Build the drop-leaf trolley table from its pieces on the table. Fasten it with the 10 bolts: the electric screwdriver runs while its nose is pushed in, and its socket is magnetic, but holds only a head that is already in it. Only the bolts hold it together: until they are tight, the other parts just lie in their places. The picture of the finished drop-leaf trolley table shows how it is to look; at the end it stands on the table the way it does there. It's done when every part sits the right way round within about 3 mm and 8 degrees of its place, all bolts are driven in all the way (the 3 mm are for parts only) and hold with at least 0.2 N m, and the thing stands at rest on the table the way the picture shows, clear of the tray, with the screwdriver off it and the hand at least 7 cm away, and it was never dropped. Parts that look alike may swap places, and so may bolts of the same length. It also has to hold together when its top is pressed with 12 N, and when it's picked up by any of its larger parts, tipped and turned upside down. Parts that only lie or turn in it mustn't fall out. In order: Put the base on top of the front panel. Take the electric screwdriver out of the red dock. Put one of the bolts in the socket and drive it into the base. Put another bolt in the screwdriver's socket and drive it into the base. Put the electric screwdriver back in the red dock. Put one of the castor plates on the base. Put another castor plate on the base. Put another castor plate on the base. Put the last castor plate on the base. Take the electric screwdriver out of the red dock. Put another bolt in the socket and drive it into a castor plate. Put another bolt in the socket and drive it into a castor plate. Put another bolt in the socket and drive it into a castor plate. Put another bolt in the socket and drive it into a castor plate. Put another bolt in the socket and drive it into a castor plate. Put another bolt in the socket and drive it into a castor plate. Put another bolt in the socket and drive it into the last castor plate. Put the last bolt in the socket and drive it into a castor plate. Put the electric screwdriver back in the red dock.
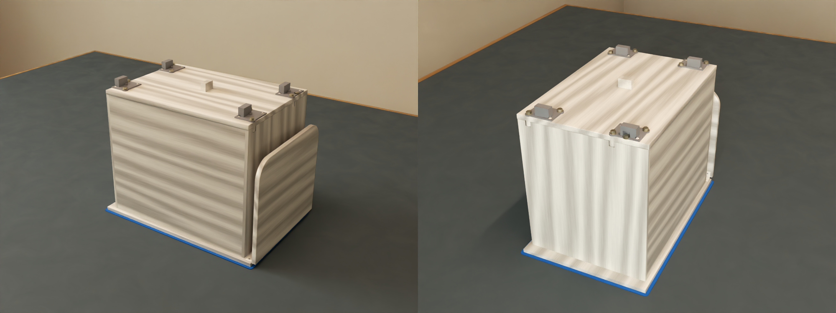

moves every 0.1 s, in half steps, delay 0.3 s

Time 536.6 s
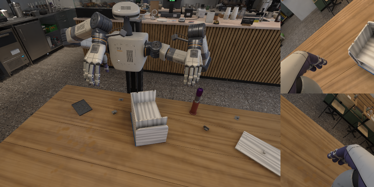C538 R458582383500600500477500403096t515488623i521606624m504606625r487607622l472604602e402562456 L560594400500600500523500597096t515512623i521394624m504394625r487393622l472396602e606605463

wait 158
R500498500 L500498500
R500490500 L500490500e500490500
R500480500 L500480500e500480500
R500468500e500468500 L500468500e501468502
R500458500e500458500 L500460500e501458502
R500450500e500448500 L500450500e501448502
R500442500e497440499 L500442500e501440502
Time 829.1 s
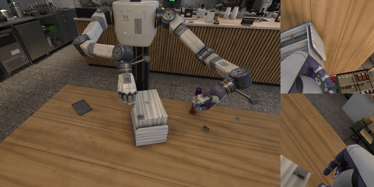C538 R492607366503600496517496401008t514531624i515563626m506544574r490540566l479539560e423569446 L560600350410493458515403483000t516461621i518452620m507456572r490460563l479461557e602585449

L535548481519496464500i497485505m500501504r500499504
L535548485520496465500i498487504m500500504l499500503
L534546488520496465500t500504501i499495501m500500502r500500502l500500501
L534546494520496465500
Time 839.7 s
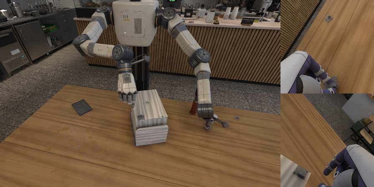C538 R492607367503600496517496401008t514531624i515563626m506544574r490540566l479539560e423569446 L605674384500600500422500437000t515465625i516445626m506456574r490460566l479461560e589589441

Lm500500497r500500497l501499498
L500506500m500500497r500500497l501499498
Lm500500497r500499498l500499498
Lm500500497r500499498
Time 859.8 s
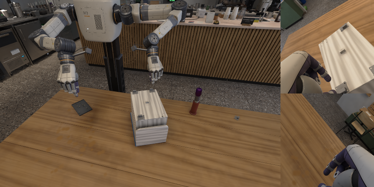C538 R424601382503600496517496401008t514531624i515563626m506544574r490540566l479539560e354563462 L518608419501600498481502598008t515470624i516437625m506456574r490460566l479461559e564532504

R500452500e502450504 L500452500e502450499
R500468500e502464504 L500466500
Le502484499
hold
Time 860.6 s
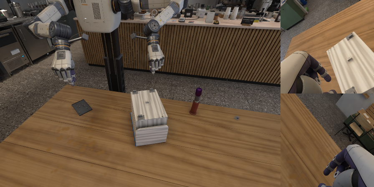C538 R424588382503600496517496401008t514531624i515563626m506544574r490540566l479539560e354549462 L518595419501600499481502598008t515470624i516437625m506456574r490460566l479461559e564518504

B500501500
B500505500
L502500499 B500512500
B500520500
R506500499 L506502499501500502500 B500528500
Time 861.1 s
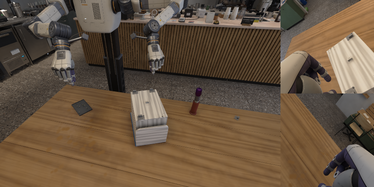C538 R424588382503600496517496401008t514531624i515563626m506544574r490540566l479539560e355549462 L518595419501600498481502598008t515470624i516437625m506456574r490460566l479461559e565518504

B500535500
B501540500
B501546500
B500551501
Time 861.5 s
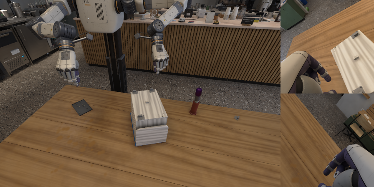C538 R433588380504600496517496401008t514531624i515563626m506544574r490540566l479539560e366549459 L528595417501600499481501598008t515470624i516437625m506456574r490460566l479461559e576518501

B500556501
B501561500
L506502499 B501563500
B501567500
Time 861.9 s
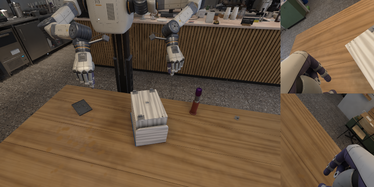C538 R454588375504600496517496401008t514531624i515563626m506544574r490540566l479539560e388549454 L548595412501600499481501598008t515470624i516437625m506456574r490460566l479461559e598518496

B501569500
B501570500
B501570501
B500570501
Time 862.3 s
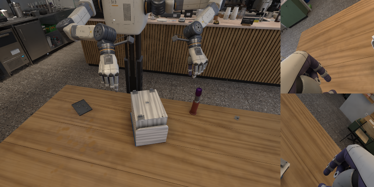C538 R483588369503600496517496401008t514531624i515563626m506544574r490540566l479539560e417549447 L577595405500600499481501598008t515470624i516437625m506456574r490460566l479461559e626518489

B501569500
B502567500
B501564500
B500562500
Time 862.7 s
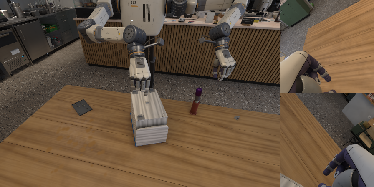C538 R514588362503600496517496402008t514531624i515563626m506544574r490540566l479539560e447549440 L608595398500600499481501598008t515470624i516437625m506456574r490460566l479461559e657518482

B501558500
B501553501
B500549501
B501543500
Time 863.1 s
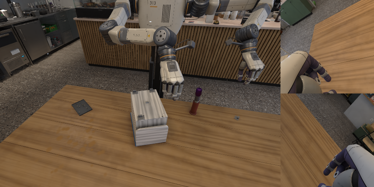C538 R541588355503600496517496402008t514531624i515563626m506544574r490540566l479539560e474549433 L636595392500600499481501598008t515470624i516437625m506456574r490460566l479461559e684518476

B501536500
B500530500
B500523500
B500516500
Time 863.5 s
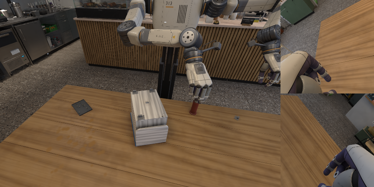C538 R562588350503600496517496402008t514531624i515563626m506544574r490540566l479539560e493549429 L656595387500600499481501598008t515470624i516437625m506456574r490460566l479461559e702518472

B500509500
hold
hold
hold
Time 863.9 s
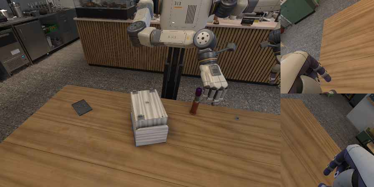C538 R571588348503600496517496402008t514531624i515563626m506544574r490540566l479539560e501549427 L665595385500600499481501598008t515470624i516437625m506456574r490460566l479461559e710518470

hold
hold
hold
hold
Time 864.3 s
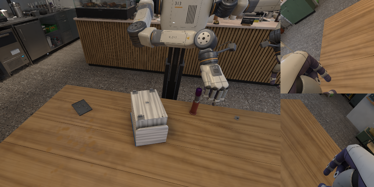C538 R570588348503600496517496402008t514531624i515563626m506544574r490540566l479539560e500549427 L664595385500600499481501598008t515470624i516437625m506456574r490460566l479461559e710518470

hold
hold
hold
hold
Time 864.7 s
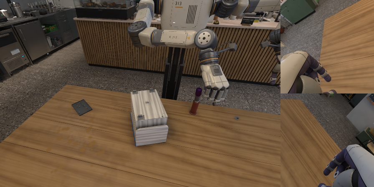C538 R571588348503600496517496402008t514531624i515563626m506544574r490540566l479539560e500549427 L665595385500600499481501598008t515470624i516437625m506456574r490460566l479461559e710518470

hold
hold
L498500501
L488500503500506500500
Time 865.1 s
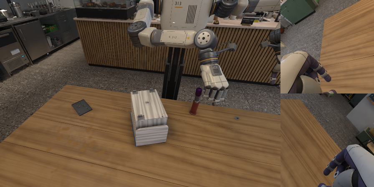C538 R571588348503600496517496402008t514531624i515563626m506544574r490540566l479539560e500549427 L665595385500600499481501598008t515470624i516437625m506456574r490460566l479461559e710518470

L476500506500512500500
L458502509500520500500
L445504513500526500500
L433508516500534500500
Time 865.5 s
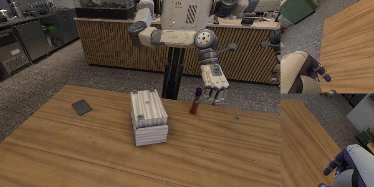C538 R571588348503600496517496402008t514531624i515563626m506544574r490540566l479539560e500549427 L663595385500600499483501599008t515470624i516437625m506456574r490460566l479461559e710518470

L427508518500538500500
L428510520500542500500
L432512520500542500500
L437514520500542500500
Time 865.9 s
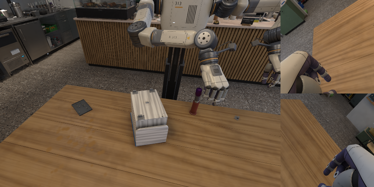C538 R571588348503600496517496402008t514531624i515563626m506544574r490540566l479539560e500549427 L652596388500600499503501600008t515470624i516437625m506456574r490460566l479461559e710521467

L442516518500540500500
L450518515500540500500
L456520514500540500500
L464520513500540500500
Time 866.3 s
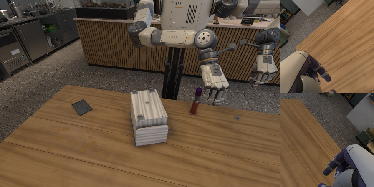C538 R571588348503600496517496402008t514531624i515563626m506544574r490540566l479539560e500549427 L639598392500600499531501595008t515470624i516437625m506456574r490460566l479461559e709524463

L472522512501540502500
L481522510501542502500
L488522507500542500500
L496522506500540500500
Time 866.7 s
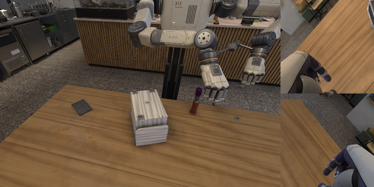C538 R571588348503600496517496402008t514531624i515563626m506544574r490540566l479539560e500549427 L630602395500600498556501583008t515470624i516437625m506456574r490460566l479461559e708528460

L501524506500540500500
L505528507500542500500
L507530506500542500500
L509534507500542500500
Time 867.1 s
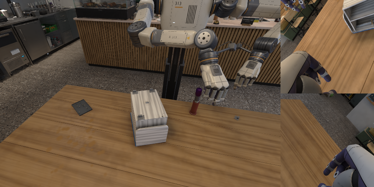C538 R571588348503600496517496402008t514531624i515563626m506544574r490540566l479539560e500549427 L628607396500600499577501564008t515470624i516437625m506456574r490460566l479461559e708529459

L510536509500542500500
L513538510500542500500
L513540510499540498500
L512540508499540498500
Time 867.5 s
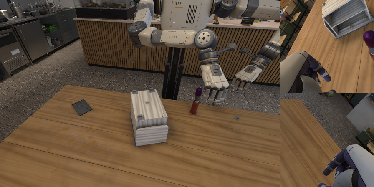C538 R571588348503600496517496402008t514531624i515563626m506544574r490540566l479539560e500549427 L630613398500600499592501539008t515470624i516437625m506456574r490460566l479461559e707533456

L514540507500542500500
L516540506500542500500
L517540508500542500500
L521544508500542500500e486524478
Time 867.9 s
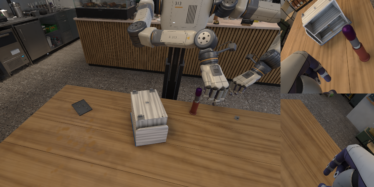C538 R571588348503600496517496402008t514531624i515563626m506544574r490540566l479539560e500549427 L632621400500600499599500511008t515470624i516437625m506456574r490460566l479461559e705538453

L526550511500542500500
L534554509499540498500
L539556510501540497500
L543556508501540497500
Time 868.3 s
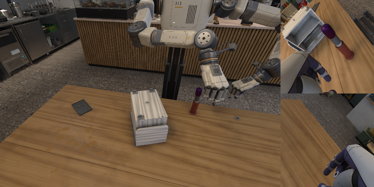C538 R571588348503600496517496402008t514531624i515563626m506544574r490540566l479539560e500549427 L636630401499600499598501482008t515470624i516437625m506456574r490460566l479461559e702543449

L546558506500542500500
L552558504500542500500
L556558504499542498500
L561558505499540498500
